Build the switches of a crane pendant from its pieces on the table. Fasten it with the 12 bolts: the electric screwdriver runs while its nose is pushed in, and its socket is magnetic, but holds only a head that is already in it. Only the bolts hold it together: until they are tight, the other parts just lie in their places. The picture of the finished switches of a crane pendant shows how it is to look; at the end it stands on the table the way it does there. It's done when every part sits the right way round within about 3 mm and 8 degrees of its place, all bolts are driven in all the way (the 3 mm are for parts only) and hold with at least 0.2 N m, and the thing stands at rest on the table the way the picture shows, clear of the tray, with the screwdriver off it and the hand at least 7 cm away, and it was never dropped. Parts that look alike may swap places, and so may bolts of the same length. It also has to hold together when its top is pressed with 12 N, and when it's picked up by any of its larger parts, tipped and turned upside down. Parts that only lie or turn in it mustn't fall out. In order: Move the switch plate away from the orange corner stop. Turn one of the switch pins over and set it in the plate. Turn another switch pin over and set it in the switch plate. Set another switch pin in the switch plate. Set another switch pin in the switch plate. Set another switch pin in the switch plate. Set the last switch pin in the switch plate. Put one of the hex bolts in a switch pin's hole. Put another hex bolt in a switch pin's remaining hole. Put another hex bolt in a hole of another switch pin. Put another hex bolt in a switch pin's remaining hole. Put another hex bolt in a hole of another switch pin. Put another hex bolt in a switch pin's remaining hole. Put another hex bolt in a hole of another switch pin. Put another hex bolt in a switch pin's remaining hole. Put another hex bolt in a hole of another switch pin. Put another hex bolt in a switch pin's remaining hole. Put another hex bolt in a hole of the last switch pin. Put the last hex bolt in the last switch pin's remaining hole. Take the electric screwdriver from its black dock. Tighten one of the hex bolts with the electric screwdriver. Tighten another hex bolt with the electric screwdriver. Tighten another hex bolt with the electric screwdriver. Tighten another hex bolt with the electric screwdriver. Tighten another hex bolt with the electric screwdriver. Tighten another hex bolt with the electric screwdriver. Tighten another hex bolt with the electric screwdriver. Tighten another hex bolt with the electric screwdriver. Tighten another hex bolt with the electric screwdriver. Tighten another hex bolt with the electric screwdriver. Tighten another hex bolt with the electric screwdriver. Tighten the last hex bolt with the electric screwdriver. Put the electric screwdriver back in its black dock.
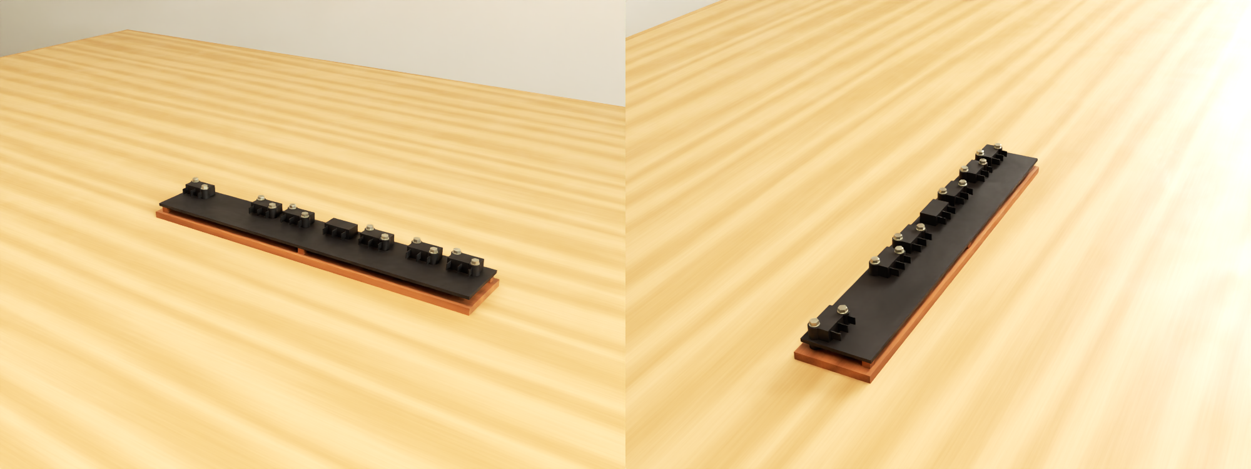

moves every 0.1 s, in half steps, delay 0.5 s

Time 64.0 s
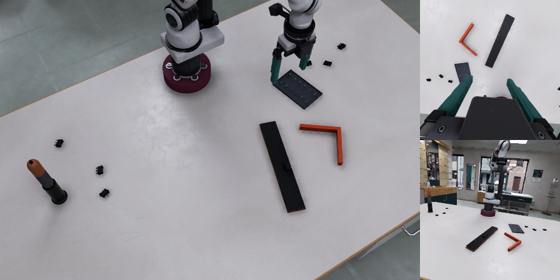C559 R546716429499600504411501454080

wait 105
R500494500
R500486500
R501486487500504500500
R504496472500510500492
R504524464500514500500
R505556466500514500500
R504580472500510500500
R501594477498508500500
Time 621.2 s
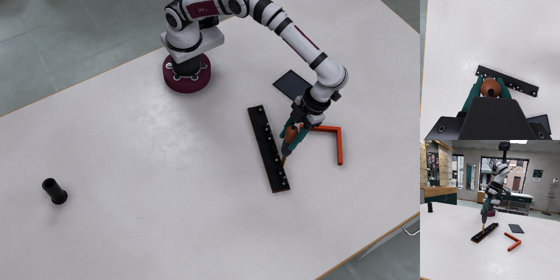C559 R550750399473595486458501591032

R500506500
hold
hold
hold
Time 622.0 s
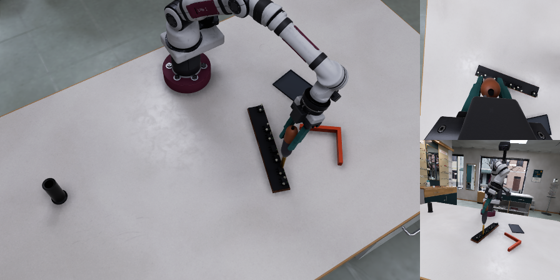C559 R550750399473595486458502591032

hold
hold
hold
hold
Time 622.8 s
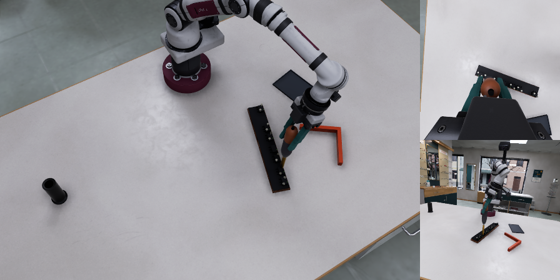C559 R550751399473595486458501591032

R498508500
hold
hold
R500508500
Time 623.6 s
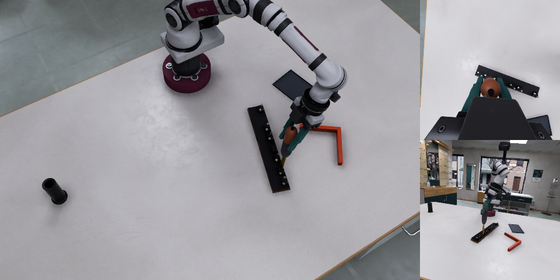C559 R550751399473595486458502591032

R500510500
hold
hold
hold
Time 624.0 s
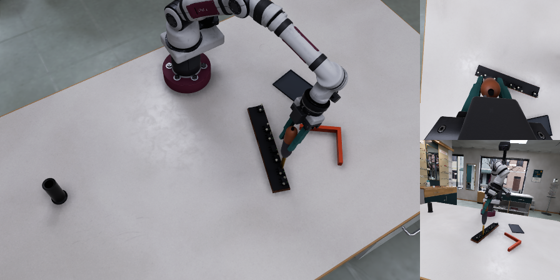C559 R550752399473595486458502591032

hold
hold
hold
hold
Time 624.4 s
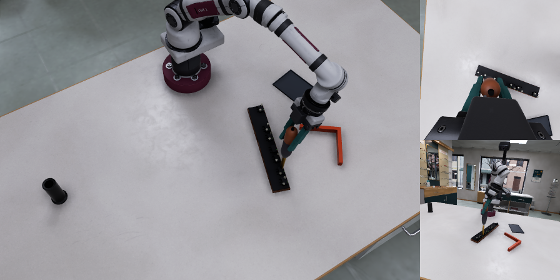C559 R550752399473595486458501591032

R498510500
hold
hold
R500508498
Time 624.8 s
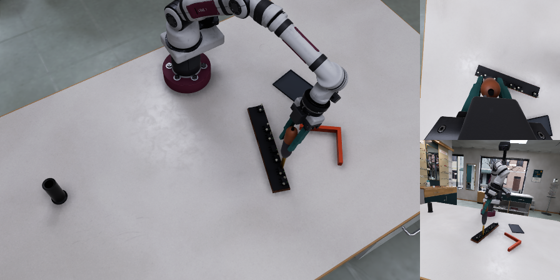C559 R550752399473595486458501591032

hold
hold
R498508500
R498510500
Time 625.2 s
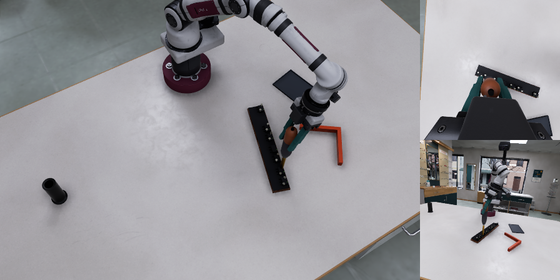C559 R550752399473595486458502591032

hold
hold
hold
R500508500
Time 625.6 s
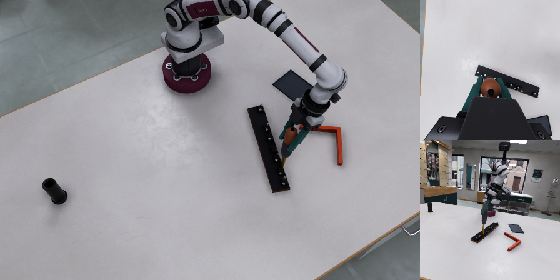C559 R550752399473595486458501591032

hold
hold
hold
hold
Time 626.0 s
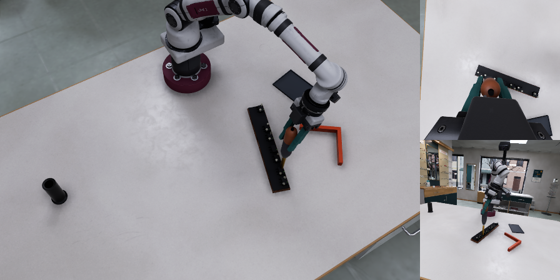C559 R550752399473595486458502591032

hold
hold
hold
hold
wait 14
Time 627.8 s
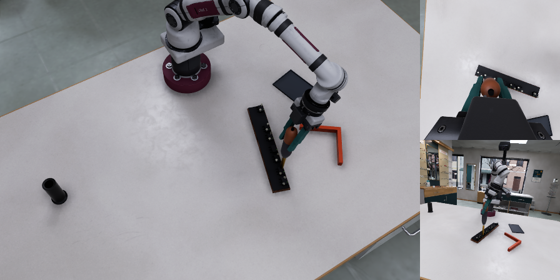C559 R550752399473595486458501591032

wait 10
R498506500
R498502502
R498498509496500499500
R498498519489500498500
R496500528485500497500
R495500532481500496500
R492502537481502496500
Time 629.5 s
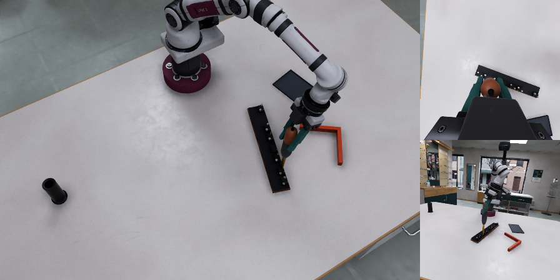C559 R550752399473595486458502591032

R492506537481502496500
R492506539481500496500
R492508539483500496500
R494510536483502496500
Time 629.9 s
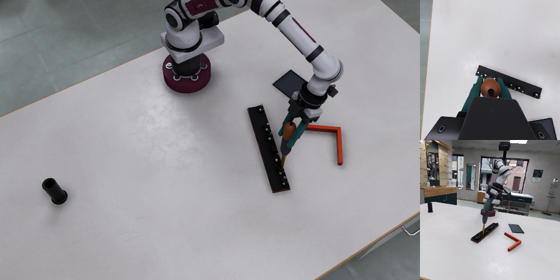C559 R549751403475594475458513590032

R495510534485502497500
R495508532487502497500
R494508528487502497500
R496504517489500498500
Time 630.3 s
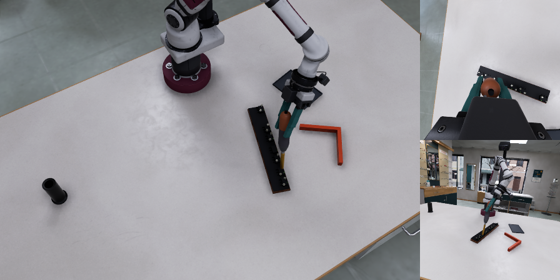C559 R548753410479588457459531585032

R500496508
R502484500502500500500
R500472492509500502500
R498464482515500505500
